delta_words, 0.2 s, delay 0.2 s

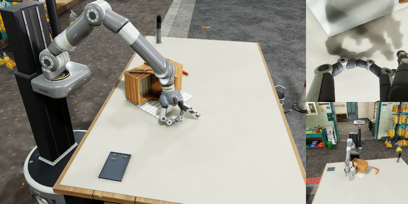R 110 843 1100, 21 97 -15, 90 -13 42, 0, tips 0 -13 158, 30 115 164, 0 9 161, -30 115 164. Base. Camera 855, 0 55 84, 100 0 0

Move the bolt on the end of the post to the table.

R right 1 down 3t500501499m500498499r500500500 B500500500
